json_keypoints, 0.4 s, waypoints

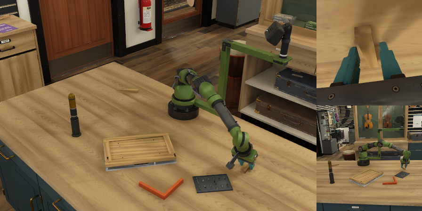R 155 510 24, -49 -6 -87, 13 -99 0, 36. Camera 1329 1145 1051, -61 -61 -50, -71 70 0
{"arm": {"points": [213.6, 517.4, 127.8, 151.0, 537.4, 23.6, 158.4, 482.2, 23.4]}}

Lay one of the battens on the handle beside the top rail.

{"arm": {"points": [213.7, 517.7, 125.2, 153.5, 520.1, 21.0, 156.1, 500.3, 20.9]}}
